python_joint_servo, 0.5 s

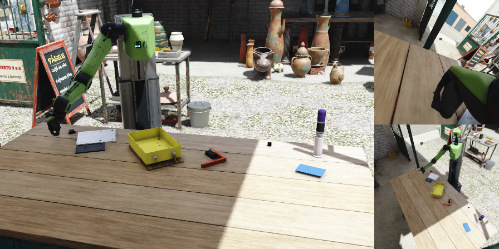R joints 29 33 54 -112 127, 416 -527 821, 1 0 -100, -87 -49 -1, 0, tips 18 41 106, 19 54 107, 6 44 66, -10 42 58. Torso joints 742. Base. Camera 2385 -324 1590, -90 23 -37, 26 96 -3
arm.servo_j([0.510, 0.584, 0.944, -1.947, 2.219])
arm.gripper.move(0.000)
arm.move_thumb(0.018, 0.041, 0.106)
arm.move_index(0.019, 0.054, 0.107)
arm.move_middle(0.006, 0.044, 0.066)
arm.move_ring(-0.010, 0.042, 0.058)
torso.move(0.742)
base.move(0.000, 0.000, 0.000)

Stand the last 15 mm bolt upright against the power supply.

arm.servo_j([0.555, 0.581, 0.850, -1.979, 2.311])
arm.move_thumb(0.019, 0.042, 0.105)
arm.move_index(0.019, 0.052, 0.106)
arm.move_middle(0.006, 0.044, 0.065)
